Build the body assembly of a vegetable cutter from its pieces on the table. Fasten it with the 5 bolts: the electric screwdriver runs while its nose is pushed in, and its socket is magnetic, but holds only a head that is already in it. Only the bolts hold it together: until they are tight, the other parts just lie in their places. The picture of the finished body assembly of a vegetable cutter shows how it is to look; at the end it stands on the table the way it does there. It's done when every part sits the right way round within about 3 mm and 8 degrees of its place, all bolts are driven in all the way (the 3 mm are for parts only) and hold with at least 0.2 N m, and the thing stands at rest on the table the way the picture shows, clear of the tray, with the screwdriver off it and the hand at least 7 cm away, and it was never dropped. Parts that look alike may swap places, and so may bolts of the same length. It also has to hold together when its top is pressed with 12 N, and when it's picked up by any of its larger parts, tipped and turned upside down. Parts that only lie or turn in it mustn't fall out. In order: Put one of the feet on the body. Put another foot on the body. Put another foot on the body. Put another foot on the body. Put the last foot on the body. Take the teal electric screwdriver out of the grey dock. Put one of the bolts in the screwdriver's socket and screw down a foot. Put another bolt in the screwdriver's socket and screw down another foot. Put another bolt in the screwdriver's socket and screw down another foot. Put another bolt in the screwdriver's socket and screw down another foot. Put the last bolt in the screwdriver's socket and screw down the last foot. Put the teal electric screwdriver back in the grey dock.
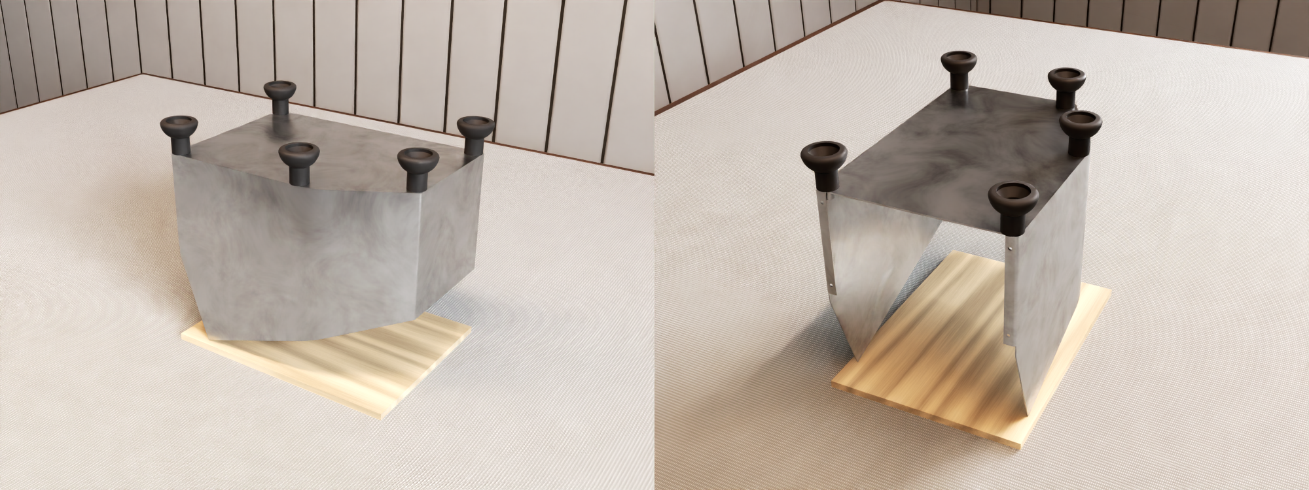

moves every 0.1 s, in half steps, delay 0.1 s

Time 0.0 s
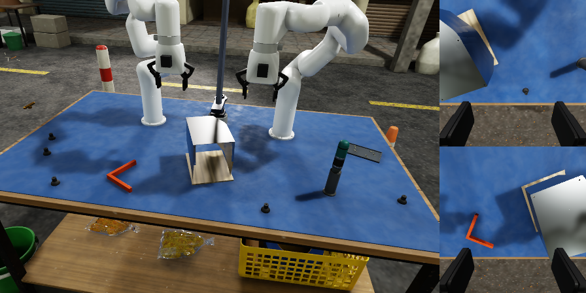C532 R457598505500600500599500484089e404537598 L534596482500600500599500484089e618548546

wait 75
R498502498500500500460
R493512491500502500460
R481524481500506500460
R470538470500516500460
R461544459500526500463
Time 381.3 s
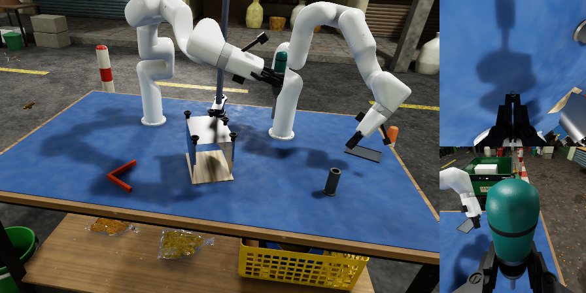C532 R544573467594532485484500401034e433542563 L636652503446583486441451435002e598537560

L444488476453552515500
L442488474451552514500
L448486474449548514500
L446486474447546514500
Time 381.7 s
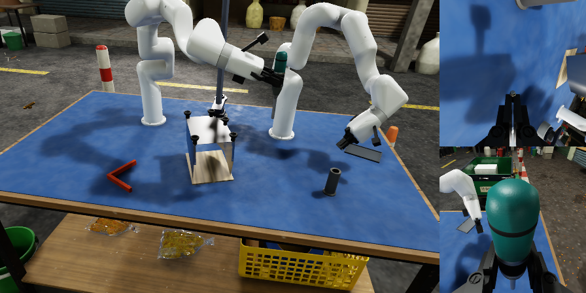C532 R544573467593532485484500401034e433542563 L624650498431571483431429483002e602538561

L444484476445544512500
L442484478441542512500e523508510
L444482476439538511500
L446482474439536511500
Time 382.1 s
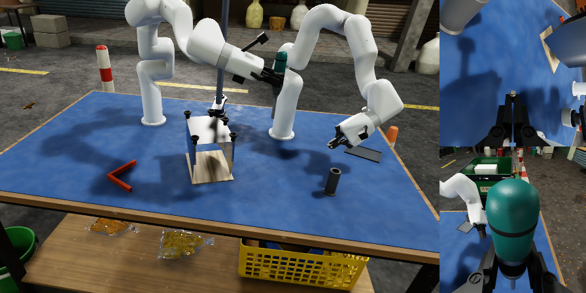C532 R544573467594532485484500401034e433542563 L611646492419556481441428537002e607540564

L446480474437534511500e541520519
L446480476437530511500
L446480476435526511500
L448478476433524509500e546530524
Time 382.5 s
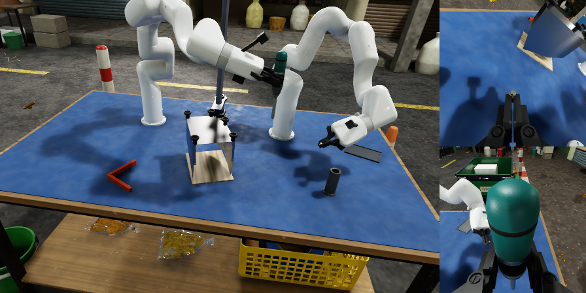C532 R544573467593532485484500401034e433542563 L599642487410539479461453579002e616544568

L448476476433520509500
L440472473443516508500
L430466473456510505500e518514507
L418458468474506502500
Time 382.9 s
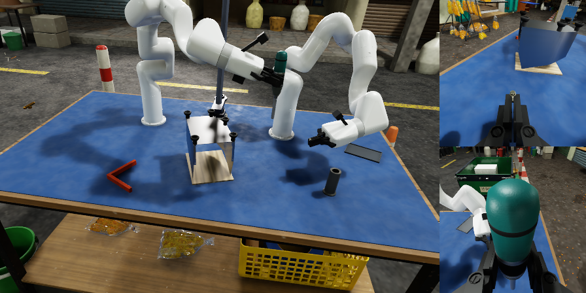C532 R544573467593532485484500401034e433542563 L586636481405523478476492597002e626552573

R498500500 L414454466490500501500
L416452466
L416450468e472480494
R500498500 L418450470
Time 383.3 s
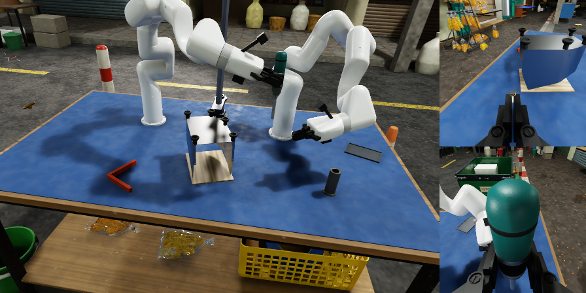C532 R544573467594532485484500401034e433542563 L568626474404520478478501598002e624550572

L420452474
L439464481
L451474486
L471486490
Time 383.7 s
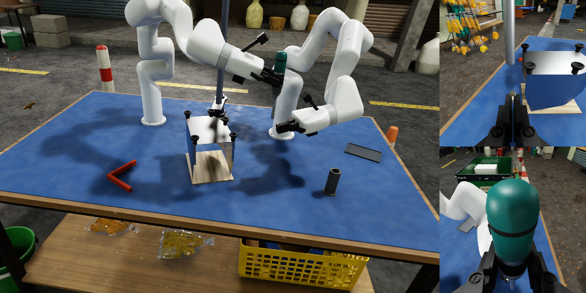C532 R544573467593532485484500401034e433542563 L552616469405520478478501598002e620547571

L480490495
L490492495
L494494498
L494496498
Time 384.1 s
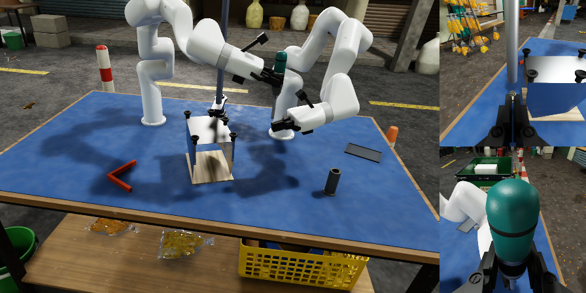C532 R544573467593532485484500401034e433542563 L548614467405520478477500597002e620547571

L496498498
L498498500
hold
hold
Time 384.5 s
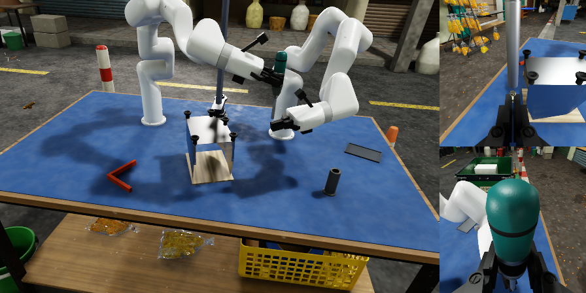C532 R544573467593532485484500401034e433542563 L548614467405520478477500597002e620547570

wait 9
R500502500
R500504502
R500504502
R500502500
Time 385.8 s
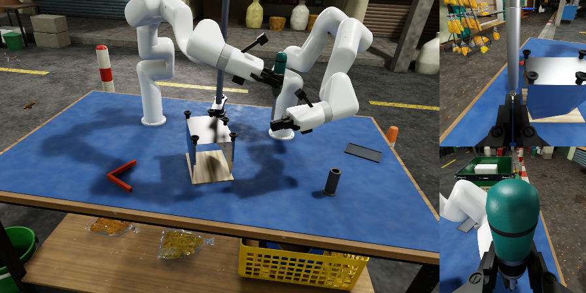C532 R544574467593532485484500401034e433542563 L548614467405520478477500597002e620547571

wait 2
R500500500
hold
R500500502
R498500504
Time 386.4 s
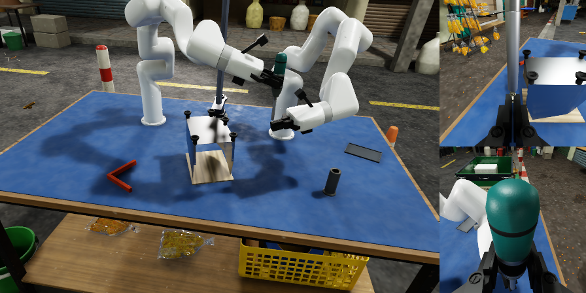C532 R544575467594532485484500401034e433542563 L548614467405520478477500597002e620547571

R498498502
R496498496
R500498494
R502500496
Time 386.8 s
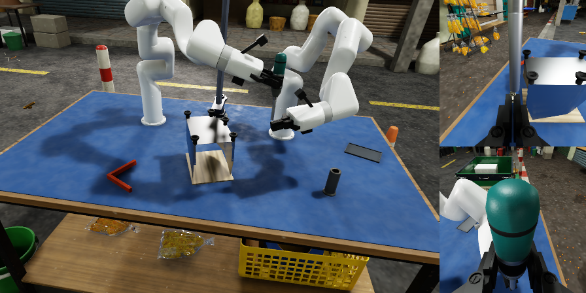C532 R544575467594532485484500401034e433542563 L548614467405520478477500597002e620547571

hold
R502500504
hold
R498498502
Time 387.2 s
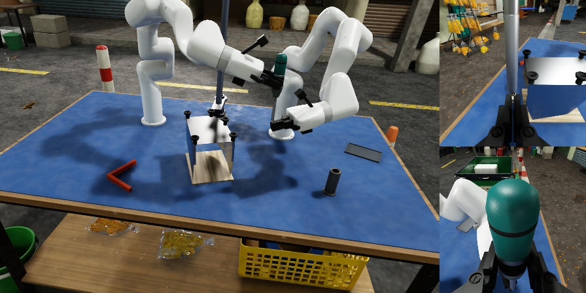C532 R544575467593532485484500401034e433542562 L548614467405520478477500597002e620547571

hold
hold
Re494502494
hold
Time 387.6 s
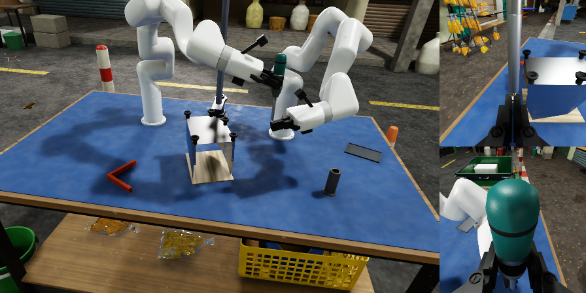C532 R544575467593532485484500401034e433542563 L548614467405520478477500597002e620547571

hold
hold
R500500500
hold
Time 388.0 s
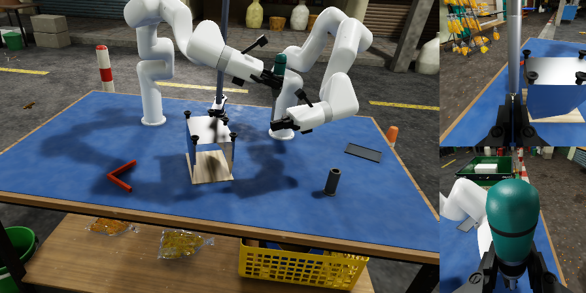C532 R544575467593532485484500401034e432542562 L548614467405520478477500597002e620547571

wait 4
R500500500
hold
hold
R500498500
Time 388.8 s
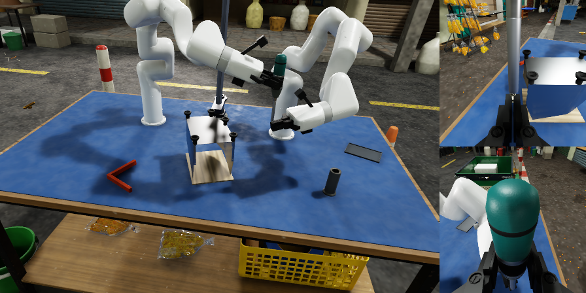C532 R544576467593532485484500401034e432542562 L548614467405520478477500597002e620547571

hold
hold
R500500500
hold
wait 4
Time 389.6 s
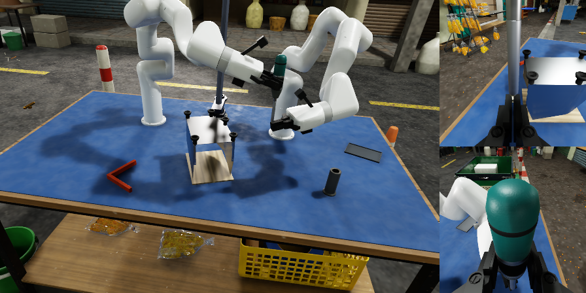C532 R544576467593532485484500401034e432542562 L548614467405520478477500597002e620547571

hold
L500498500500502500500
R500500500 L500498498500512498500
L502498496500522494500
R500500500 L502500496500526494500
L502500498500528496500
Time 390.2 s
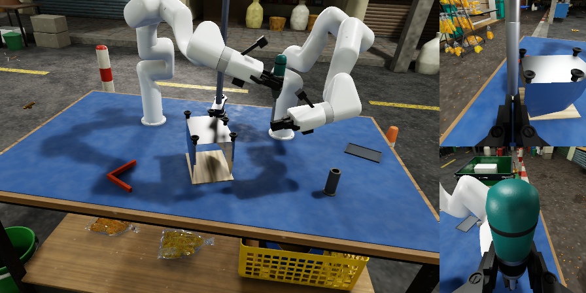C532 R544576467594532485484500401034e432542562 L548613467404522486486500599002e619546566

L500500500500528500500
L500500500500528500500
L498500498500528500500
L496500494500528500500
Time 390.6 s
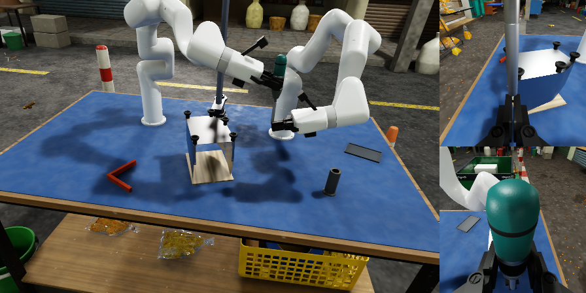C532 R545576467594532485484500401034e432542562 L548614467403523506506501600002e620547556

L496500494500528500500
L500500496500526500500
R500500502 L500500498500526500500
L500500498500526500500e508528450
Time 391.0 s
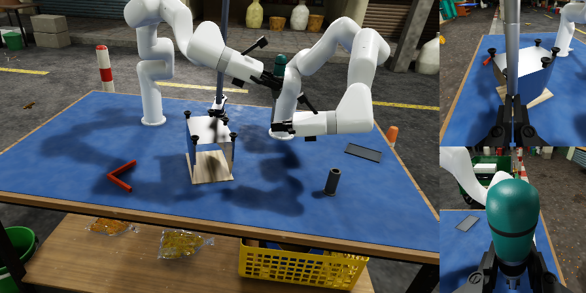C532 R544576467593532485484500401034e432542562 L548613466407524526527501596002e625554544

R498498500 L498500498500528500500
L498500496500526500500
R500500498 L500502496502518500500
L500500498
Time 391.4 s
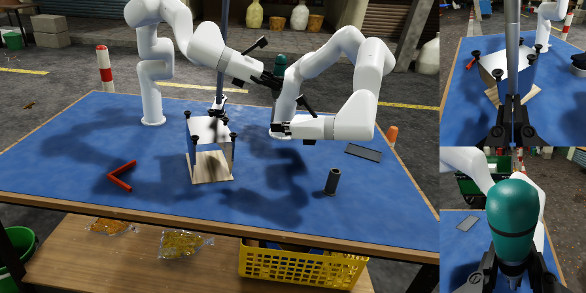C532 R544576467593532485484500401034e432542562 L547614465414524545546501589002e627561533

L500500500500500500500
R498498502
hold
hold
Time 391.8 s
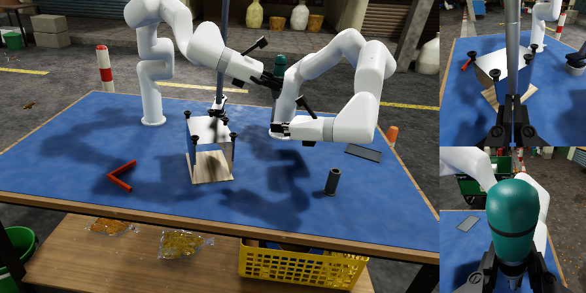C532 R544576467594532485484500401034e432542562 L547614465415523547549500587002e627562531

hold
R500500500
hold
hold
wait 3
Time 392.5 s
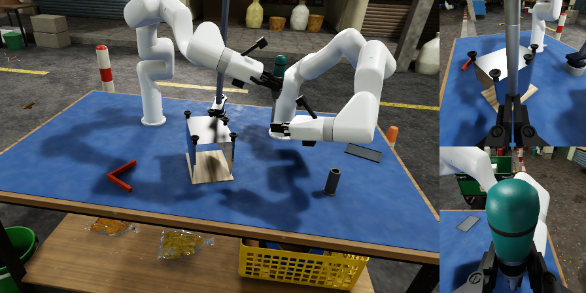C532 R544577467594532485484500401034e432543562 L548614465415523547549500587002e627562531

hold
hold
R500500500
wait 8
L500500500500500500514
R500498500 L500500500500500500505
hold
hold
hold
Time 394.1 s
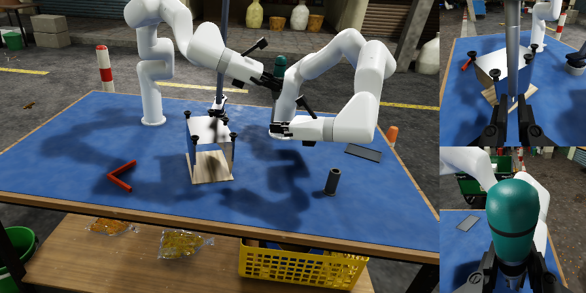C532 R544577467593532485484500401034e432543562 L547614465415523547549500587011e627562531

R500496502
hold
hold
hold
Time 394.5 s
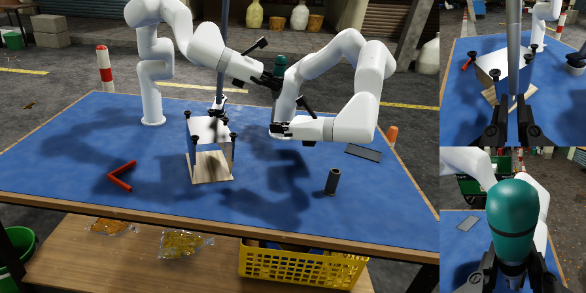C532 R544576467593532485484500401034e432542562 L548614465415523547549500587011e627562531

L502500498
L506502496
R500496500 L510502495
L510502495
R500494500 L508502495
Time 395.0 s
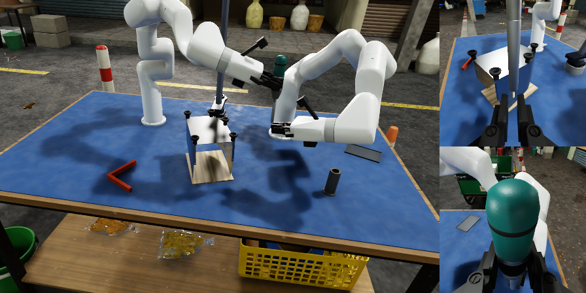C532 R544576467593532485484500401034e432542562 L549614464415524547549500587011e627563531

L506502496
L504502498
hold
hold
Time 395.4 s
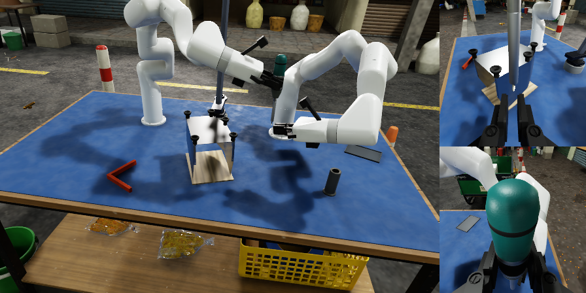C532 R544576467593532485484500401034e432542562 L550615463415523547549500587011e628563530

hold
hold
hold
hold
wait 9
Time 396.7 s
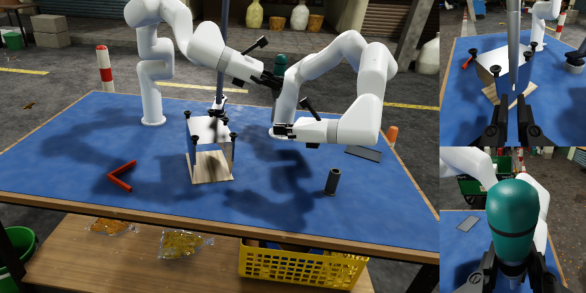C532 R544576467593532485484500401034e432542562 L550615463415523547549500587011e628563530

hold
hold
hold
hold
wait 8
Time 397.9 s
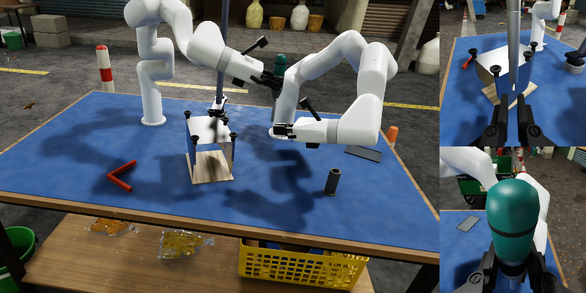C532 R544576467593532485484500401034e432542562 L550615463415523547549500587011e628563530

hold
hold
hold
hold
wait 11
